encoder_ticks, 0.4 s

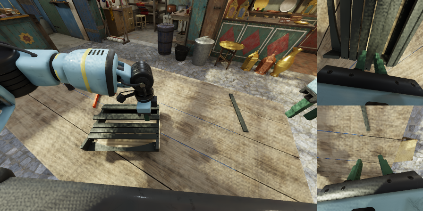R joints 98 74 -48 108 -88 113 -142, 433 -440 257, 0 0 -100, -9 -100 0, 46. L joints 128 25 -106 103 -83 77 -10, 475 77 139, 0 -1 -100, 100 6 0, 23. Torso joints 394. Base. Head 4 49. Camera 197 6 535, 66 5 -75, 7 -100 0
3158,2893,1498,3280,1043,3330,428,46,3504,2327,846,3220,1104,2921,1932,23,394,0,0,2048,2094,2604

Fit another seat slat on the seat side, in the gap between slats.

3157,2893,1498,3280,1043,3330,428,46,3501,2321,843,3209,1107,2928,1926,0,394,0,0,2048,2094,2604
